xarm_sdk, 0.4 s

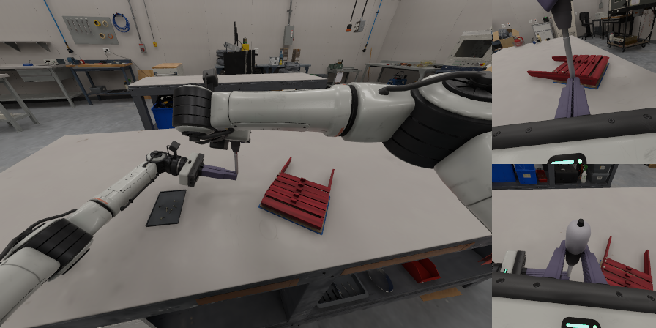R 610 49 224, 82 -15 -56, -17 -98 0, 30. L 600 61 86, 0 -98 -19, -100 0 0, 1. Base. Camera 158 3 446, 82 3 -57, 4 -100 0
right.set_servo_cartesian([609.6, 48.8, 224.2, 179.6, -55.9, -9.7])
right.set_gripper_position(196)
left.set_servo_cartesian([599.7, 60.9, 86.1, -179.8, -79.0, -90.2])
left.set_gripper_position(8)
base.move(0.0, 0.0, 0.0)

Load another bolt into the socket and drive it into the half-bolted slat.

right.set_servo_cartesian([609.8, 48.8, 224.6, 179.8, -55.7, -9.8])
right.set_gripper_position(130)
left.set_servo_cartesian([599.7, 61.0, 87.5, -179.9, -79.4, -90.0])
left.set_gripper_position(0)
base.move(0.0, 0.1, 0.0)
